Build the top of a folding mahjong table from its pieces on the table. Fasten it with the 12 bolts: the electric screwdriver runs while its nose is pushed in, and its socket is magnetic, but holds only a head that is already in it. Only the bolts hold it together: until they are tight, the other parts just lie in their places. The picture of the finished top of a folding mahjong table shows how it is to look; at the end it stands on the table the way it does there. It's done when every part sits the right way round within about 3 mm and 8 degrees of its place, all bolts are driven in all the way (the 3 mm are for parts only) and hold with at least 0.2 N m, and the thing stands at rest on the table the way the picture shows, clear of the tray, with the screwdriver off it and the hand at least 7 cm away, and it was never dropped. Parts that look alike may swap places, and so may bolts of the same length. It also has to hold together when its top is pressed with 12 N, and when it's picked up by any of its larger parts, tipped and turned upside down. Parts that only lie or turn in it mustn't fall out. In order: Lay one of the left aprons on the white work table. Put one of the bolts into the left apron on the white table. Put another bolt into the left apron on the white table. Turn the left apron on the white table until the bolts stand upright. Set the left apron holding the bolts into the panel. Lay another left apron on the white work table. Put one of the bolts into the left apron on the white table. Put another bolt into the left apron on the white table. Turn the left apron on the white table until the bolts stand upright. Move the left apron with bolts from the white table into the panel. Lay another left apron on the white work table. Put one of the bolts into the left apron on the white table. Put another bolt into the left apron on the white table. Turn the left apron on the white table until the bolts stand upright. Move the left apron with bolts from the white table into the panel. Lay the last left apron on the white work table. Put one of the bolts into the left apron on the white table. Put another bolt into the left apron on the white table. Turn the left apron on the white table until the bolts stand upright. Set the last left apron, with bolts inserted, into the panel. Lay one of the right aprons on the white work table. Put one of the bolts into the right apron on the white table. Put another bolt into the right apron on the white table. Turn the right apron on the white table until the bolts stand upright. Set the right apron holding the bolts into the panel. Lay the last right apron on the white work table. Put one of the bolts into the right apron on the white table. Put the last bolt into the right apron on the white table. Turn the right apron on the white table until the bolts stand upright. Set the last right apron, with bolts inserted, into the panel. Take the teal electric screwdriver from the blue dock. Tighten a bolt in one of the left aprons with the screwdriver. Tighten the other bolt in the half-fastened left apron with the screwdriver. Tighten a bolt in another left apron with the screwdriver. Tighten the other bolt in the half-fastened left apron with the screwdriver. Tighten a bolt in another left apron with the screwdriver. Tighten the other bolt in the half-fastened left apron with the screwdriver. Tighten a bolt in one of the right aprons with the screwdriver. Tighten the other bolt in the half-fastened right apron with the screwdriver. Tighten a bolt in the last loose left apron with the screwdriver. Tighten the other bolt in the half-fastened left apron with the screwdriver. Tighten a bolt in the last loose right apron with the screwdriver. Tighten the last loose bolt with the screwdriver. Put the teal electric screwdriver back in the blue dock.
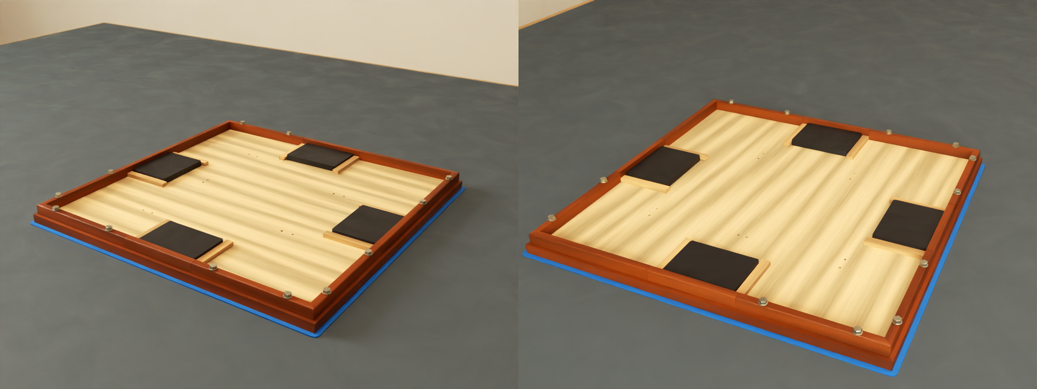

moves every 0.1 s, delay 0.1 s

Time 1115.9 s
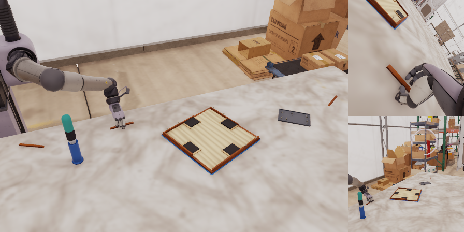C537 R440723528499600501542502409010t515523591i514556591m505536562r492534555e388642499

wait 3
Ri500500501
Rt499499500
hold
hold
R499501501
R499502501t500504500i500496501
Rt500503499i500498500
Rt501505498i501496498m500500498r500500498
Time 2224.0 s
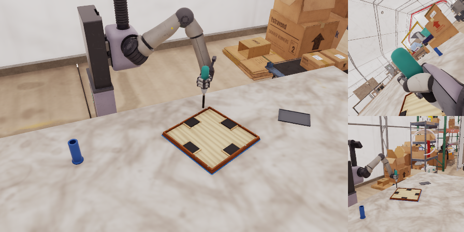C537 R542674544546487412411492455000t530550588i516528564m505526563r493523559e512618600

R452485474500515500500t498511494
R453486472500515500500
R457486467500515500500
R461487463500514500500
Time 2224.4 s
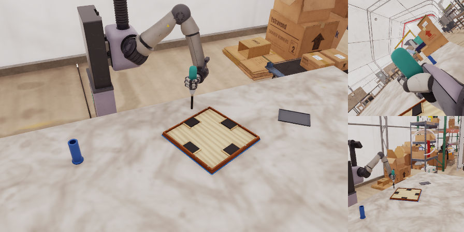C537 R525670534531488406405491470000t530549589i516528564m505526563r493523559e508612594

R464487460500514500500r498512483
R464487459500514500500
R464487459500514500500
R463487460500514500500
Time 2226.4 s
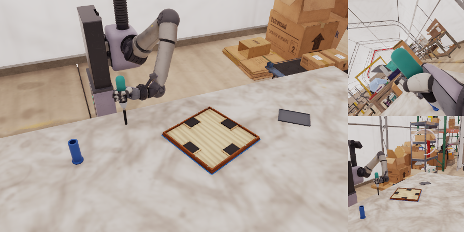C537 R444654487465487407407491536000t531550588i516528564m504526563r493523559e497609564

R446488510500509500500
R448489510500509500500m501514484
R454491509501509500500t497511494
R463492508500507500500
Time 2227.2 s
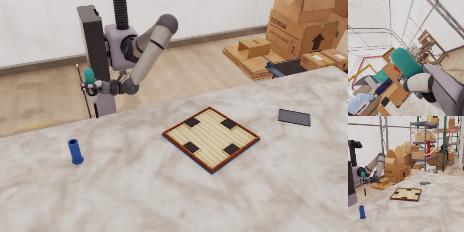C537 R416649491451486414414491551000t530550588i516528564m505526563r493523559e495611558

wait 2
Rr498512484
hold
R500498501500500499500
hold
R498498498t498511493i501508478
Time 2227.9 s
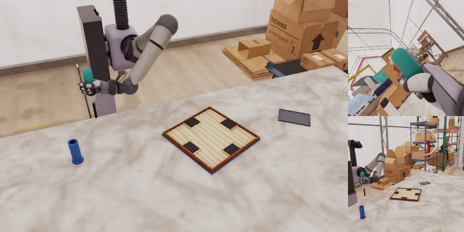C537 R415649491450487414415491551000t530550588i516528564m505526563r492523559e495611558

R494498493
R488499483e499513484
R482499473r499512484e499521477
R478499466t499511494
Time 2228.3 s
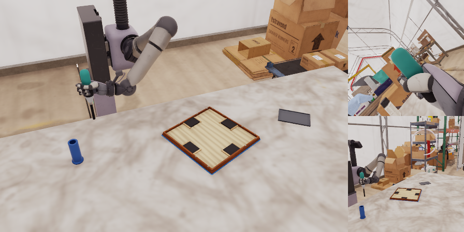C537 R412649486450486414415492551000t530550588i516528564m505526563r492523559e494615553

R476498462m500513484e492525469
R475498461e492529468
R475498461e492534469
R476499462e490536471
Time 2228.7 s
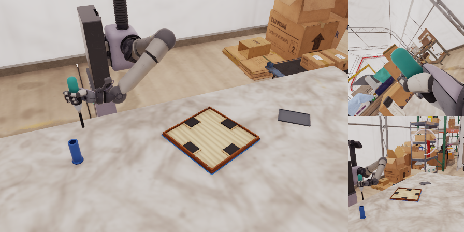C537 R403649472450486415415492551000t531550588i516528564m505526563r493523559e492625542

R478500465e489535474
R484505476e492531480
R492511488r500512484
R498515498
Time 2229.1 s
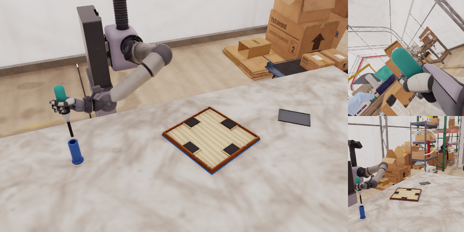C537 R397651461450486414414492551000t531550588i516528564m505526563r493523559e489635535

R500517501m499514485
R500518501
R500520501
R500527501
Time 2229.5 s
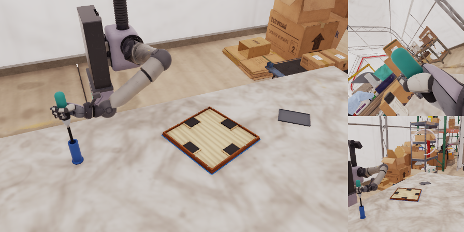C537 R397658461450486414414492551000t531550588i516528564m504526563r493523559e488639533

R500533502
R500536502t497511494m500513484r499512483
R500532502
R500526502
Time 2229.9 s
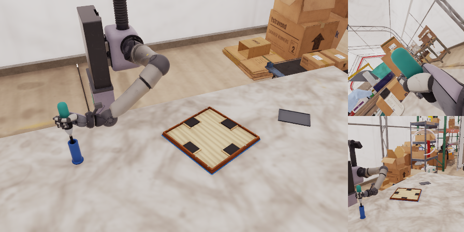C537 R397670461450486414414492551000t531550588i516528564m504526563r493523559e486644530

R500520502
R500514502m501513484r498512484
R501510501
R501507502
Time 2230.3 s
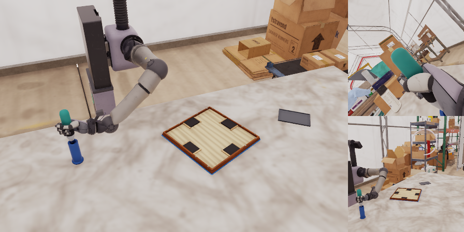C537 R397676461450486414414492551000t530550588i516528564m505526563r493523559e484647529

R501504502
Ri500508478
hold
hold
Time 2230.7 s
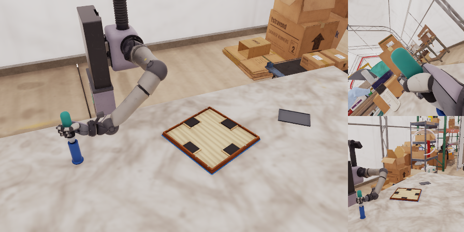C537 R397678461450487414414492551000t530550588i516528564m505526563r492523559e484648528

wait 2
Rr499512483
R501499501
R501501501t498511493
R501503501
R501504502m500513484r500512484
R501504502
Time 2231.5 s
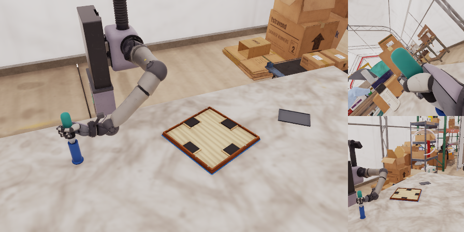C537 R397679461450487414414492551000t530550588i516528564m505526563r493523559e484648528

R500504502501500500500
R500503501
R500502501
hold
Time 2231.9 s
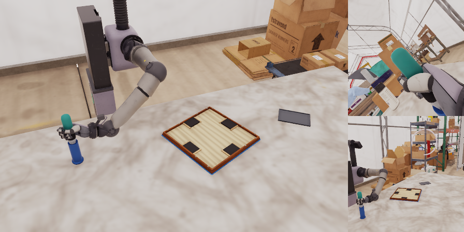C537 R397681461450487414415491551000t530550588i516528564m505526563r493523559e483649528

hold
Rr499512483
hold
Rt499511494
hold
R501499502t498502499i501505491m500507491r499507492
Rt499496504i501502503m500504497r499506493
Rt496480515i501509527m500510515r499504503
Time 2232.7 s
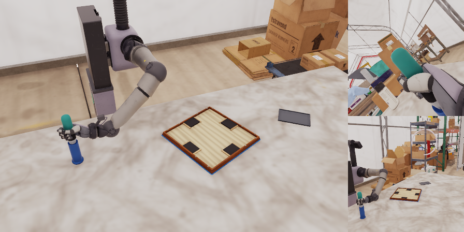C537 R397681461450487414415491551000t531549589i517529566m505526564r493524561e484649528

Rt490460517i502535540m499532536r498519530
Rt487455511i501552532m499550538r496543541
R499499500499500500500t489466503i500544513m499552524r498557533
Rt490476497i499526499m500529507
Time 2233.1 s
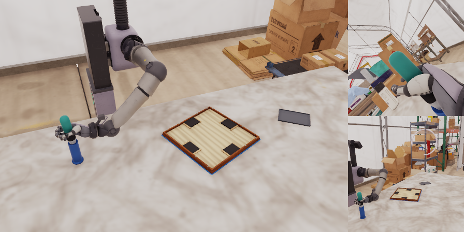C537 R397681462450487414414491551048t520507607i518571607m504564604r490551599e483649528

Ri500512497m500515500
Rm500508499r500512498
R501500501i500503499m500506499
R503500504
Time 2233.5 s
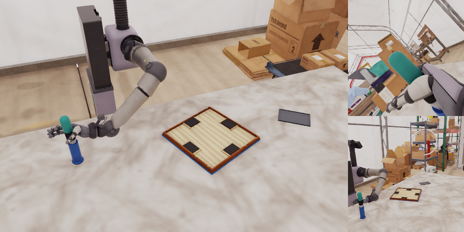C537 R397681462450487414415492551081t513491604i518587605m503587606r490585603e483649528

R505499508
R509499515r500501500
R513499522
R517498528
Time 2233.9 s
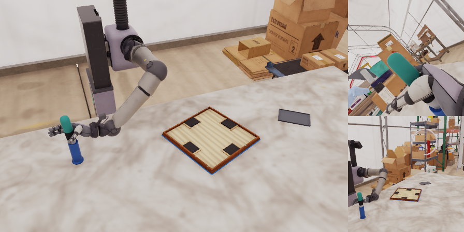C537 R399681465450487414415492551081t513490603i518589604m503590605r489590602e485646529

R519499530
R519498531
R519499530e508480510
R517499527
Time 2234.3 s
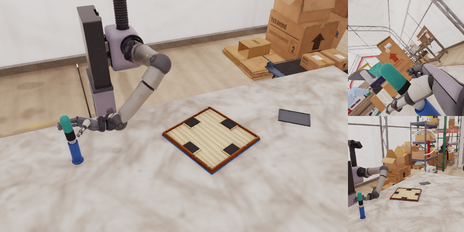C537 R404681473450487414415492551081t513490603i518589604m503590605r489590602e489641532

R514500523
R509499517
R506499512
hold
